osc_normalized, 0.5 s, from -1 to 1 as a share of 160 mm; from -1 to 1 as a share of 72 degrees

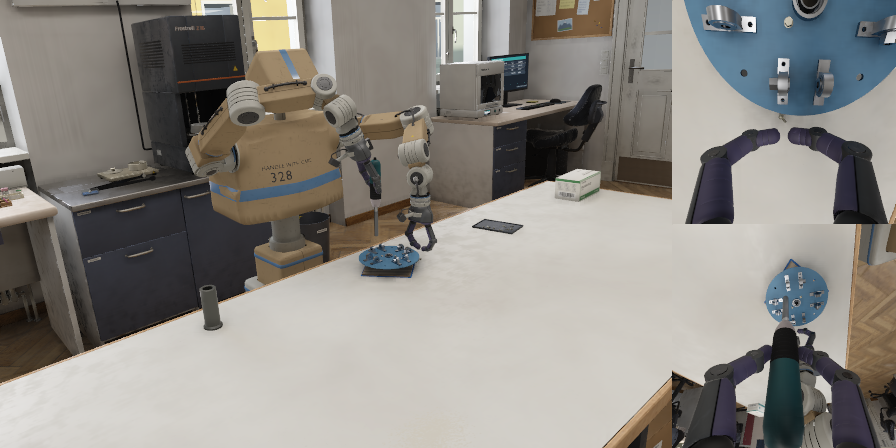R 453 17 266, 11 37 -92, -94 35 3, 24, tips 0 -19 146, 0 21 146. L 459 191 29, 0 -1 -100, -100 5 0, 7, tips 0 12 130, 0 -12 131. Base. Camera 1539 -983 643, -75 59 -31, 63 77 -7

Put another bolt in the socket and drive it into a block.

[0.000, 0.000, 0.000, 0.000, 0.000, 0.000, 0.86, 0.000, 0.000, 0.000, 0.000, 0.000, 0.000, 0.002, -0.005, -0.028, 0.000, 0.000, 0.000, 0.88, 0.000, 0.000, 0.000, 0.000, 0.000, 0.000, 0.000, 0.000, 0.000]
